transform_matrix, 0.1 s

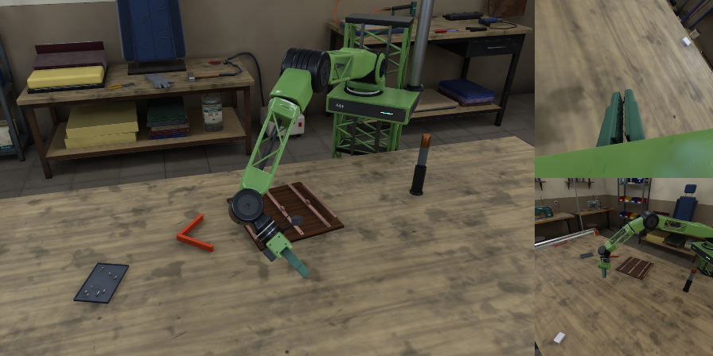R 1129 170 70, 7 78 -62, 75 37 55, 6. Base. Camera 1959 468 874, -77 -39 -50, -44 90 -1
matrix: -0.659 0.749 0.069 1.129 0.502 0.369 0.782 0.170 0.560 0.550 -0.620 0.070; gripper: 0.006
base: 0.000 0.000 0.000

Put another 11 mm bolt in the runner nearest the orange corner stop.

matrix: -0.843 0.535 0.044 1.112 0.395 0.564 0.725 0.152 0.364 0.629 -0.687 0.068; gripper: 0.000
